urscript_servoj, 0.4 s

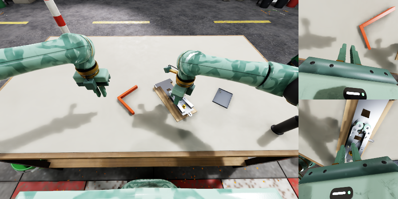R joints 86 34 -88 100 109 -102 41, 492 -138 68, -1 1 -100, 84 -54 -1, 20. L joints 95 45 -91 107 117 -104 95, 491 201 122, 0 0 -100, 1 -100 0, 14. Torso joints 260. Base. Camera 172 -1 524, 58 -1 -81, -1 -100 0
servoj([1.4960, 0.5927, -1.5446, 1.7459, 1.9020, -1.7857, 0.7132]) # right
rq_move(209) # right
servoj([1.6535, 0.7851, -1.5848, 1.8592, 2.0384, -1.8164, 1.6542]) # left
rq_move(223) # left
set_torso([0.260])
set_base([0.000, 0.000, 0.0000])

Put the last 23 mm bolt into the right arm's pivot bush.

servoj([1.4998, 0.5922, -1.5450, 1.7511, 1.9053, -1.7879, 0.7196]) # right
rq_move(227) # right
